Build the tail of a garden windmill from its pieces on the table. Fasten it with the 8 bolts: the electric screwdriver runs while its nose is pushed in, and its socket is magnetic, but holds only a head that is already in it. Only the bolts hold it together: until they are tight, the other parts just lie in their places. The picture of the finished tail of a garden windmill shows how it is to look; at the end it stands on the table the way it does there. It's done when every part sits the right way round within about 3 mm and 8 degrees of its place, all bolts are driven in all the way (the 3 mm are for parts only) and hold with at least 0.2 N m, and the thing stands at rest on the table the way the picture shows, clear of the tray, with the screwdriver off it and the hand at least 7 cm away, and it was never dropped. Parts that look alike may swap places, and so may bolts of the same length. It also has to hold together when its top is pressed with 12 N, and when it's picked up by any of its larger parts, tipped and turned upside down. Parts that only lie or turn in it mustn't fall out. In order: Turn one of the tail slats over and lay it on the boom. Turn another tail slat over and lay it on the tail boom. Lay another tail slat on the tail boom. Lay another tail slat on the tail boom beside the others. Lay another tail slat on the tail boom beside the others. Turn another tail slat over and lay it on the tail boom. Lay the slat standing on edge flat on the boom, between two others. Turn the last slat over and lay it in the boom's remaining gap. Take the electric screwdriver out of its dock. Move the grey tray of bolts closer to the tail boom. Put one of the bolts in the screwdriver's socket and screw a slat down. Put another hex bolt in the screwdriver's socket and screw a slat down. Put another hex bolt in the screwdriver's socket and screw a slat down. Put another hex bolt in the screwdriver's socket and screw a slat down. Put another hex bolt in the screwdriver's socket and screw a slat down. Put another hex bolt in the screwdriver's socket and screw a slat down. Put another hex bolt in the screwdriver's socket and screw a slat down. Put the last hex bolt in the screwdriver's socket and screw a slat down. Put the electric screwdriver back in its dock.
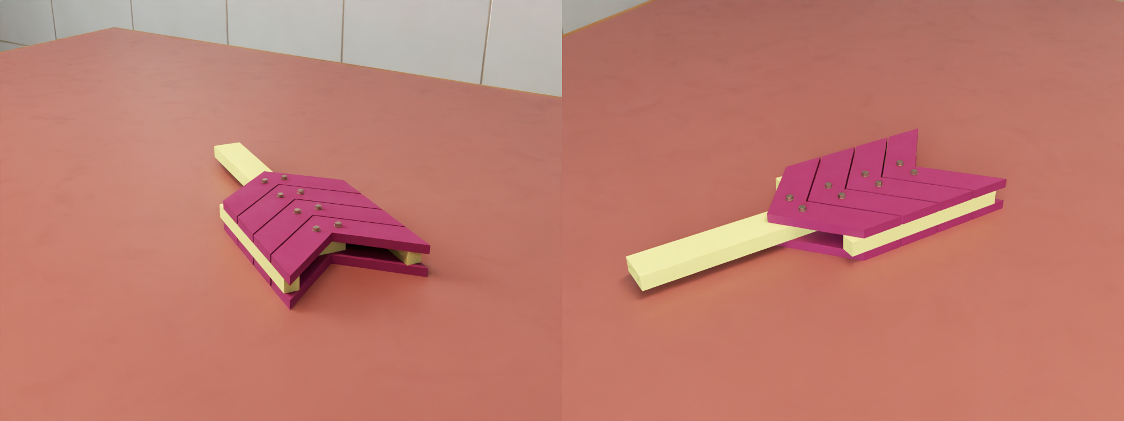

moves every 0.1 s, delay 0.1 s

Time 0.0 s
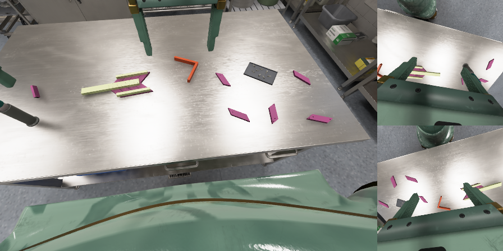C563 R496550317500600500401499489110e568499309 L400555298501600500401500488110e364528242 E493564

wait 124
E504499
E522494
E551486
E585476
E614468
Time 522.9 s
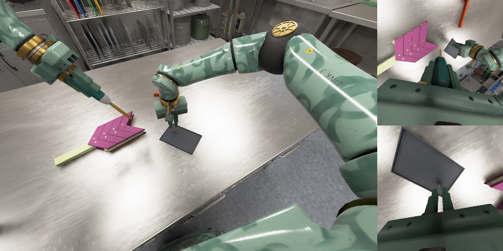C552 R484621344500600499404499472011e548535325 L429573339553585499585447497030e391530268 E482552

R500498501
hold
hold
hold
R500499499
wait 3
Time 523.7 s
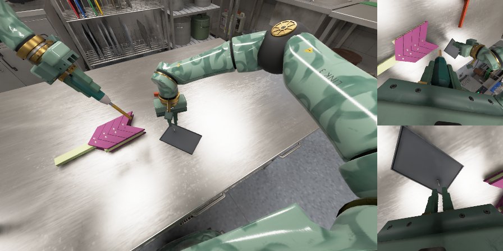C552 R484620345500600499404499472011e547535325 L429573339553585499585447497030e391530268 E482552

R500500499501500500503
R501501499
R501503498500501500497
R502507496
R502509494500502500500
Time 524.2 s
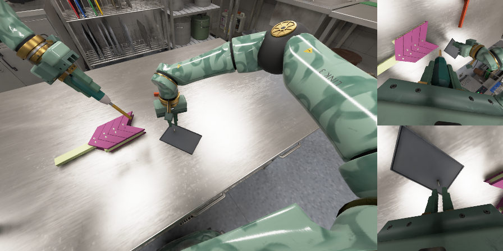C552 R484621345500600500404500473009e547536325 L429573339553585499585447497030e391530268 E482552

R502509495
R502508498
R501506499
hold
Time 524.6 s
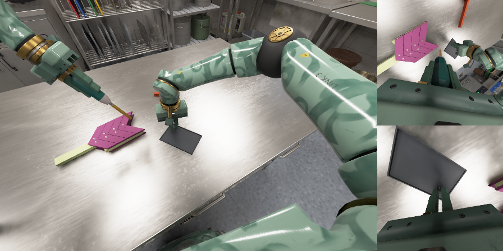C552 R485625343500600500403500474009e547538325 L429573339553585499585447497030e391530268 E482552

R500500499
R500500500500500500491
hold
hold
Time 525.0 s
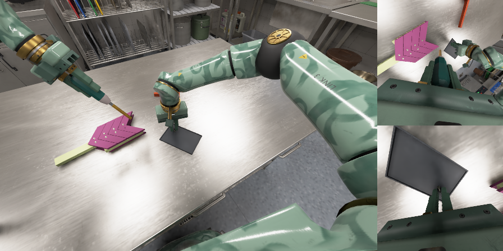C552 R485626344500600500403500474008e547539325 L429573339553585499585447497030e391530268 E482552

hold
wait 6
R501498499
R500495499
R500491499500501501500
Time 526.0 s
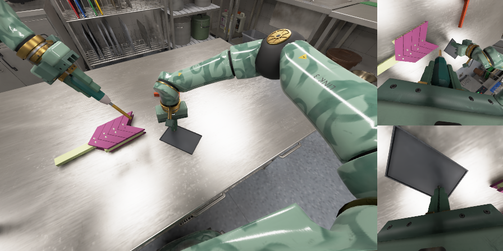C552 R485626343500600500403500474002e547538325 L429573339553585499585447497030e392530268 E482552

R498485499500504502500
R497480499500509503500
R493479498499517505500
R489479497498525508500
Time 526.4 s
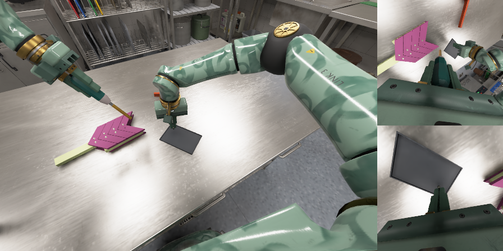C552 R484620343497600500402497481002e549535326 L429573339553585499585447497030e391530268 E482552

R486481497496534512500
R483482497494539515500
R481485496491541516500
R480489496489540518500e518511501
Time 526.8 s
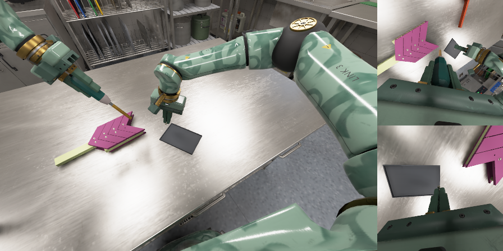C552 R478611342480598500406481530002e555535326 L429573339553585499585447497030e391530268 E482552

R480493497487538520500
R481496497485535521500
R481496497482533522500
R481494496481530523500
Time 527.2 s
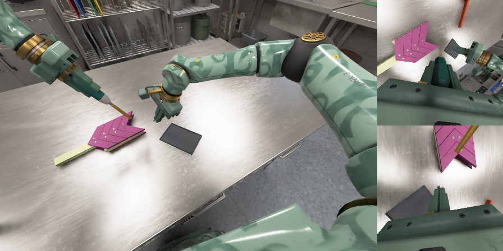C552 R469608341453588500447471580002e564542326 L429573339553585499585447497030e391530268 E482552

R480492496480526524500
R479491496481522524500
R479495497485516520500
R480500498489511516500
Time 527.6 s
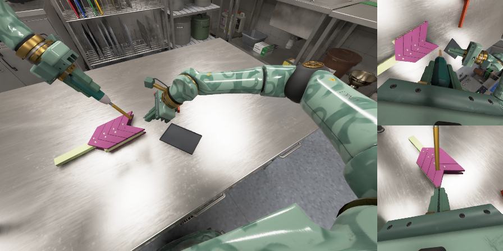C552 R460605340426567502491488599002e570556323 L429573339553585499585447497030e391530268 E482552

R482505499493506510500
R485507499497503504500
R488506498
R493504499500500501500
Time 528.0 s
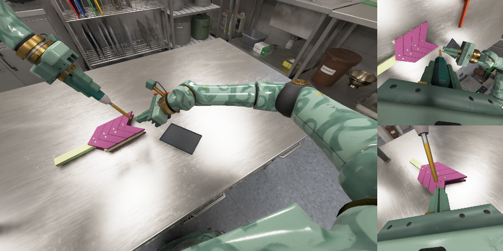C552 R452606339416555503504500600002e567565321 L429573339553585499585447497030e391530268 E482552

R497502499
hold
hold
R501499499
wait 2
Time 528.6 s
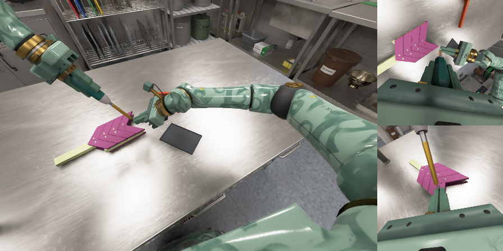C552 R450608339416554503504500600002e566566321 L429573339553585499585447497030e391530268 E482552

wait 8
R500499499500500500508
R499499498
R499498497
R498497497
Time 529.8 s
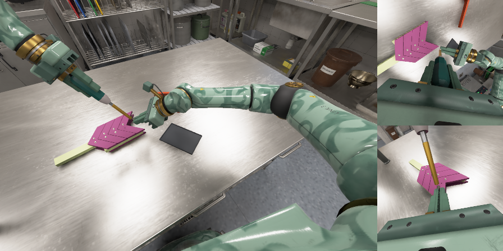C552 R450607339416554503504500600002e566566321 L429573339553585499585447497030e391530268 E482552

R497496498
R497495499500500500508
R497495499
R497494499
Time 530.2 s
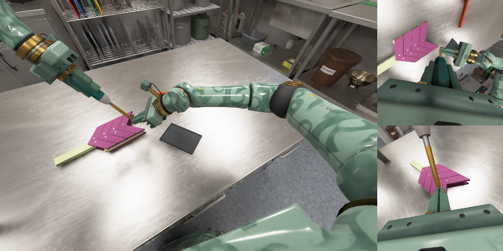C552 R449606339416555503504500600002e565565321 L429573339553585498585447497030e391530268 E482552

R496492499
R497493499 L501499499500500499500
R497493499
R497494499
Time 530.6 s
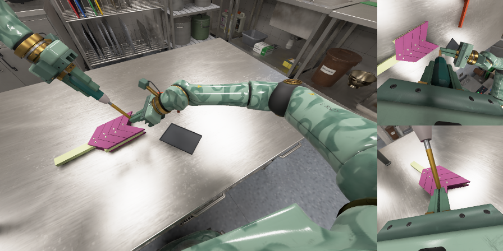C552 R448604339417555503504500600002e564564322 L429573339553585498585447497030e392530268 E482552

R498495499501500501500
R499498499
R501500499
R501500499
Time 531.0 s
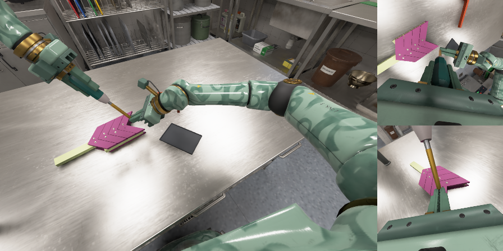C552 R447605339417555503504500600002e564564322 L428572339553585498585447497030e391530268 E482552

R501501499 L502501500
R501500499
hold
R500499499
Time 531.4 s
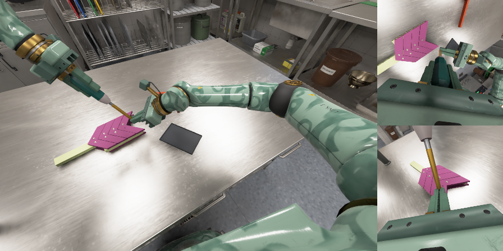C552 R448605339416555503504500600002e564565322 L429573339553585498585447497030e392530268 E482552

hold
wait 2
R500499499500500500514
R500499499500500500507
hold
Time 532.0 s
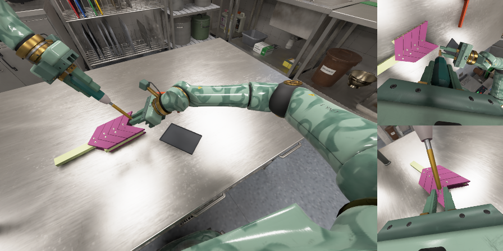C552 R448605339416555503504500600015e564565322 L429573339553585498585447497030e392530268 E482552

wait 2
R502500499
R503501500
R505501500 L500498499500499501500
R506500500 L501498499500500502500
